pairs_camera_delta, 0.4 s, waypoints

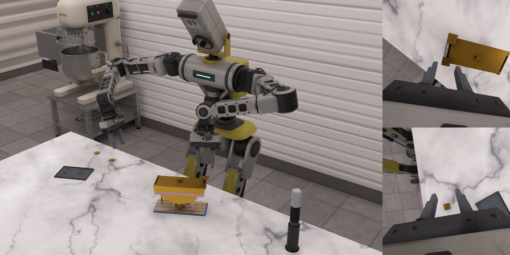R -326 74 2107, 27 94 20, -53 32 -79, 44. L 54 140 1775, 1 97 24, -99 -3 15, 42. Base. Camera 1031, -2 -91 -41

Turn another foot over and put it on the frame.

R: position x=-43 y=+30 z=+62 rotation rx=+11.0 ry=-7.6 rz=+12.3 | L: position x=+0 y=+1 z=+0 | base forward=+0 left=+0 turn_left=+0.0
